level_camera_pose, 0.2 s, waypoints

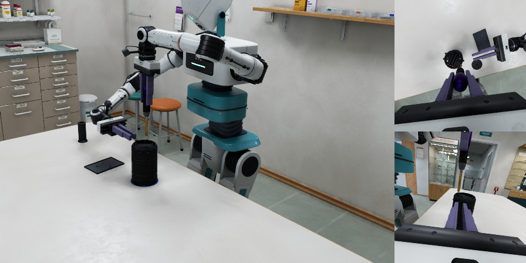R -255 648 1659, 70 8 -71, -71 0 -71, 13. L -184 472 1605, -1 100 0, -57 -1 82, 35. Base. Camera 805, 1 35 94, 100 -4 0
R436662665570508429429500429013 L454618651499600500443499582035 B500500500

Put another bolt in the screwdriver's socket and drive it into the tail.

L457618649499600500443499582000
